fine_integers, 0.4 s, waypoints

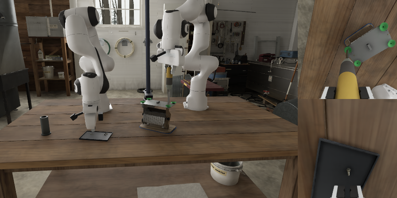R 479 -331 42, 0 0 -100, -100 -5 0, 7. L 474 63 336, 0 0 -100, -93 -37 1, 32. Camera 1491 -138 473, -96 9 -27, 9 100 1
47944,-33121,4195,22782,-21582,-25,708,47393,6321,33648,25982,-17567,-25,3177

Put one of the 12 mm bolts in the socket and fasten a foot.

47943,-33112,4217,22781,-21585,-27,854,47406,6303,33256,26009,-17583,-5,77
